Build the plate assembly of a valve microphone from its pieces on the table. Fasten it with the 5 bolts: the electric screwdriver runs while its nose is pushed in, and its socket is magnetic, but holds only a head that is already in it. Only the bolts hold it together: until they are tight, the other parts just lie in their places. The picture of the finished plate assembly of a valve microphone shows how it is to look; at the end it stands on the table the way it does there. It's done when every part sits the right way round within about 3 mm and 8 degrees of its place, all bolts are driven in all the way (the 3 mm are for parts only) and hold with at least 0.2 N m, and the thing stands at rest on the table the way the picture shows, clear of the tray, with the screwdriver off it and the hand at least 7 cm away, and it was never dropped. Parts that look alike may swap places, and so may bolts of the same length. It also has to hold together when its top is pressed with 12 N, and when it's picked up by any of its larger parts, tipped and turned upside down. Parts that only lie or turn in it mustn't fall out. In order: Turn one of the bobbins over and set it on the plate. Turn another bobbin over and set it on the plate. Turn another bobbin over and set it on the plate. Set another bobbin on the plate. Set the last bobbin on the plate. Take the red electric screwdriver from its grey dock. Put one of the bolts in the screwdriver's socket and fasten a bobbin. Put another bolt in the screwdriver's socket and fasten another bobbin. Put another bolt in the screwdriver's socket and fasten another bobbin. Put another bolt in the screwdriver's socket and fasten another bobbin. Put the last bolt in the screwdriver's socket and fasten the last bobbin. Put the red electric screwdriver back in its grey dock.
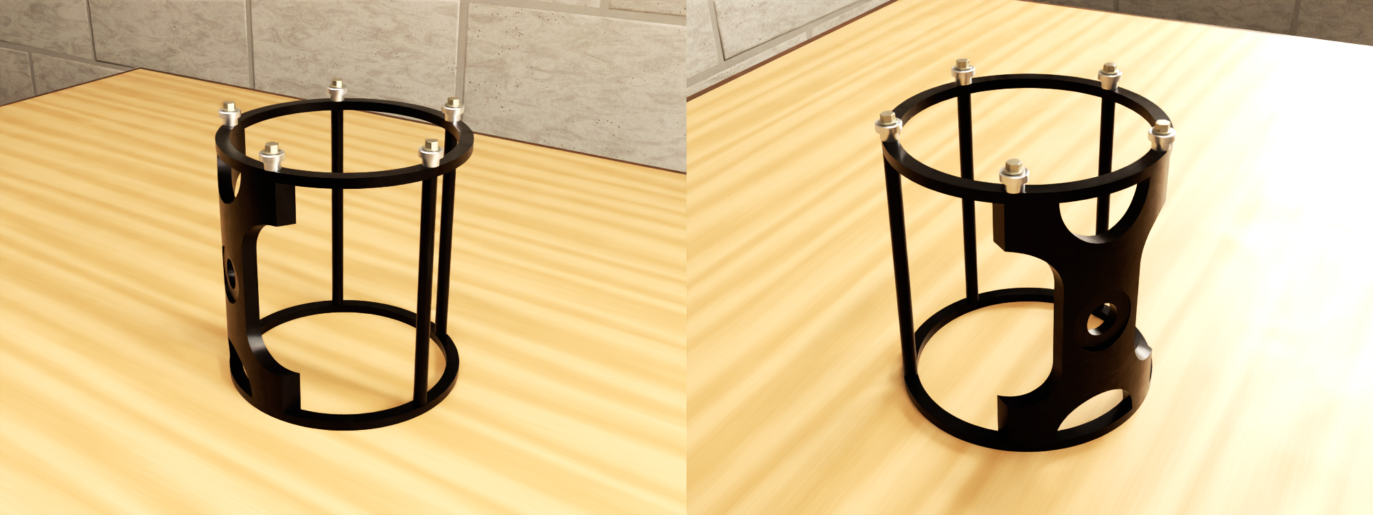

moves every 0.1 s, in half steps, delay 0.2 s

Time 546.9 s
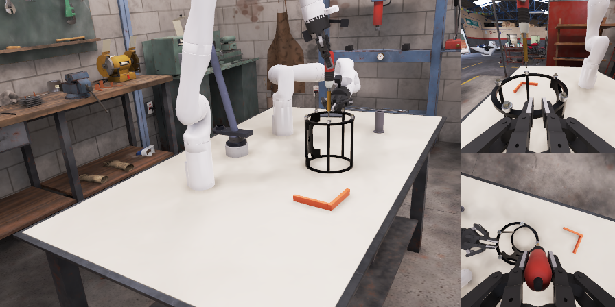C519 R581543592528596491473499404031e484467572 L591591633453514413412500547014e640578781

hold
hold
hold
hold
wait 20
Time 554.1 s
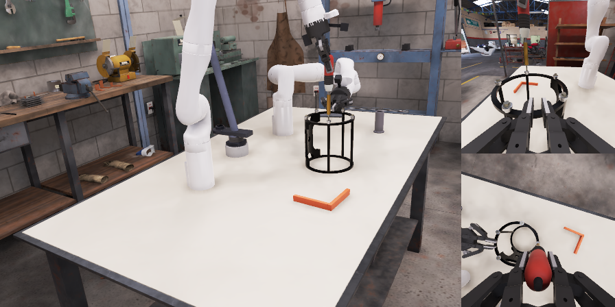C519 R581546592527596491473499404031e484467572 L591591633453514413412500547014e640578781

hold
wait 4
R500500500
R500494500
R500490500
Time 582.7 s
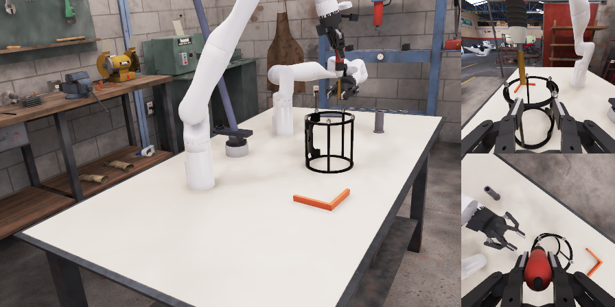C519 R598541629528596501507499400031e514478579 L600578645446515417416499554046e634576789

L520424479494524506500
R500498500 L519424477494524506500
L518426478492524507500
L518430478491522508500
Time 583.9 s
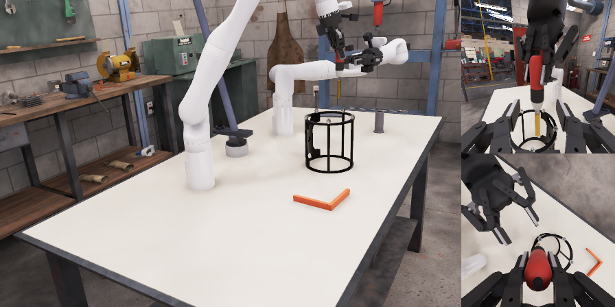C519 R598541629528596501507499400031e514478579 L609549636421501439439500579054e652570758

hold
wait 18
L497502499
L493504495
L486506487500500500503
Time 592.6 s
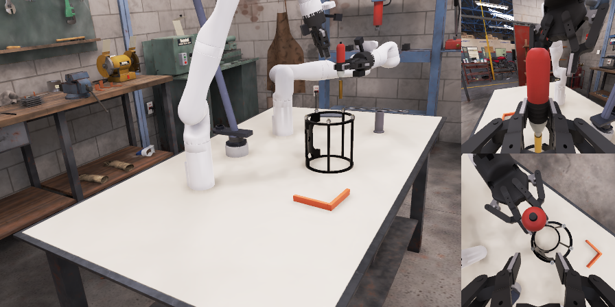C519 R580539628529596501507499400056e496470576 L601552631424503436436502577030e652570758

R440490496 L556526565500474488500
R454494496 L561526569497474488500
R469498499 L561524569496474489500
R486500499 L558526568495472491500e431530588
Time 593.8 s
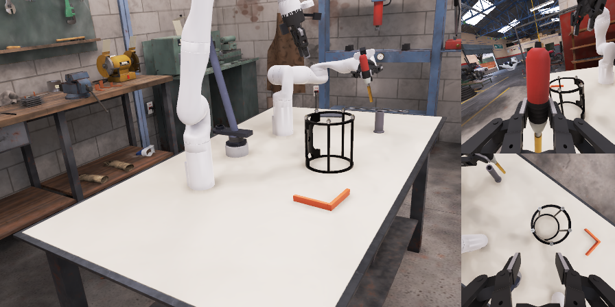C519 R565537627528596501507499400056e480466577 L639569675474503404406521526030e610588808

L561524569502498515500
L558524568505500516500
L557524566506500518500
L550528559505500516500
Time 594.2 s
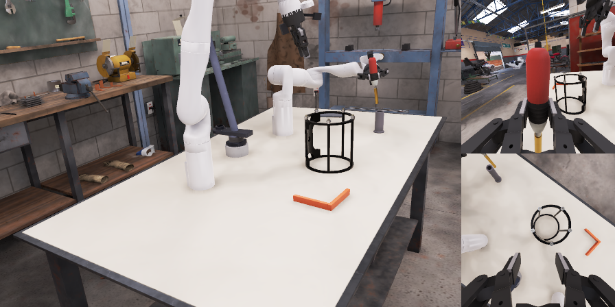C519 R565537627528596501507499400056e480466577 L652575690477501403403512523030e606592810

L544536548503502512500
L530548531502502508500
L514560517503502505500
L503568505e497542490
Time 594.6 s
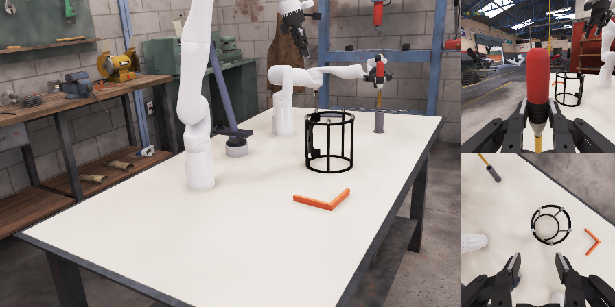C519 R565537627528596501507499400056e480466577 L661583701477501403403502523030e608592809

L500572500
L501570497500500500500
L502566499
L500556500
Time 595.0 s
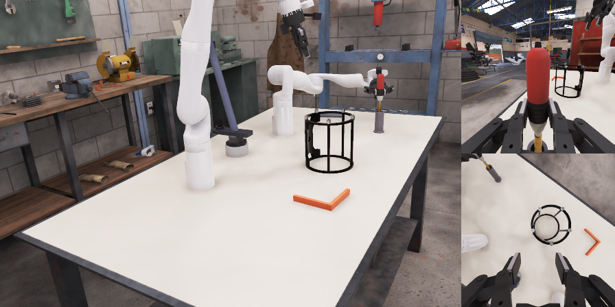C519 R565537627528596501507499400056e480466577 L662598702477501403403501523030e606602807

L499544498
L502530499
L502520499
L500512500
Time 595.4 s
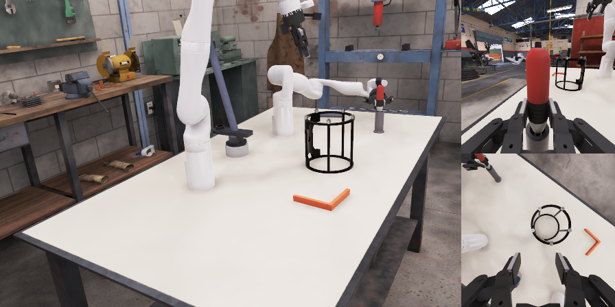C519 R565537627528596501507499400056e480466577 L662608702477501403403501523030e606607805

L500508500
hold
hold
hold
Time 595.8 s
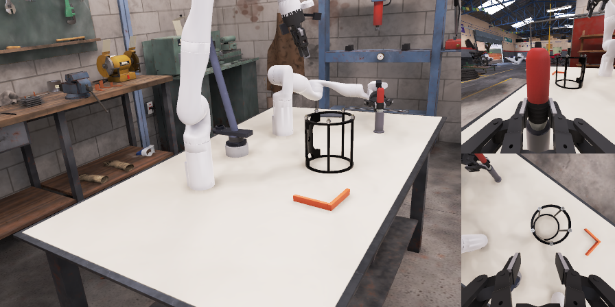C519 R565537627528596501507499400056e480466577 L662610701477501403403501523030e606608805

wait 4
L498502501500500500524
hold
hold
hold
L501498502
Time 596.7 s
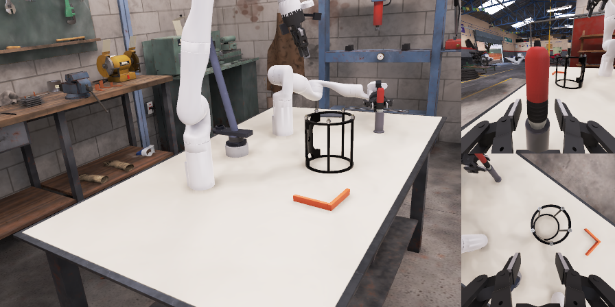C519 R565537627528596501507499400056e480466577 L662610702477501403403501523054e606608805

L504496507
L506490518
L508484530
L511480540
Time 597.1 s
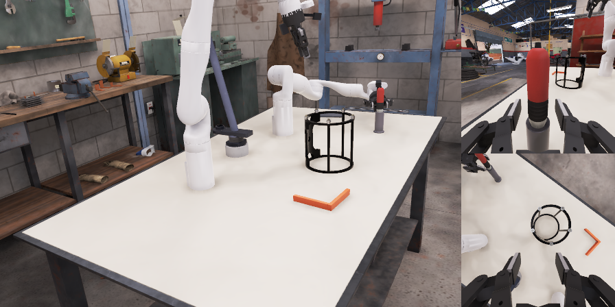C519 R565537627528596501507499400056e480466577 L662609703477501403403501523054e606607805

L513478546
L510478541
L506484531
L503490517
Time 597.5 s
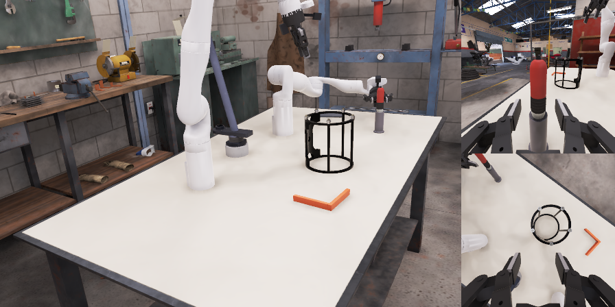C519 R565537627528596501507499400056e480466577 L665605712477501403403501523054e606602807

hold
hold
hold
hold
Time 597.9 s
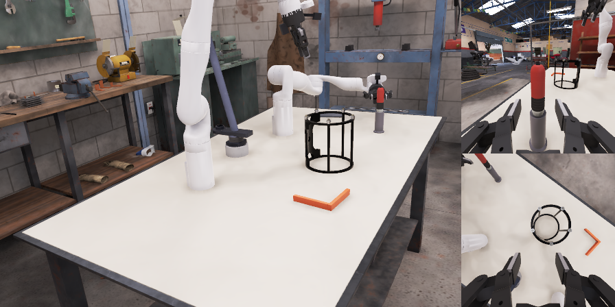C519 R565537627528596501507499400056e480466577 L665603715477501403403501523054e606601807

hold
hold
hold
hold
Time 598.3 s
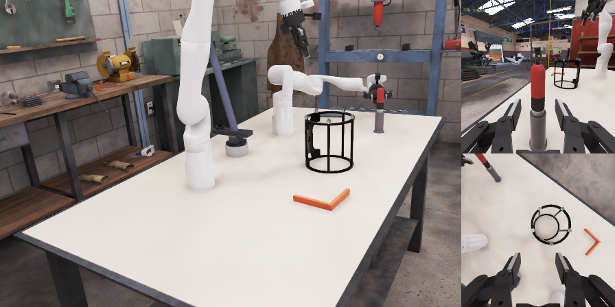C519 R565537627528596501507499400056e480466577 L665603715477501403403501523054e606601807

hold
hold
hold
hold
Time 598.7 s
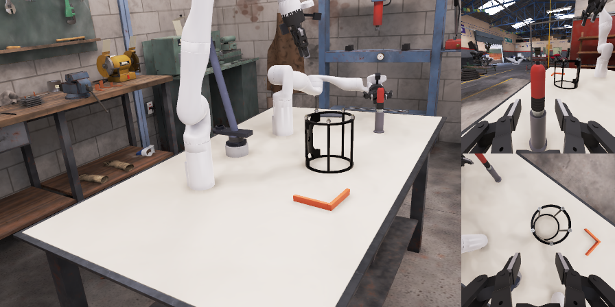C519 R565537627528596501507499400056e480466577 L665603715477501403403501523054e606601807

done
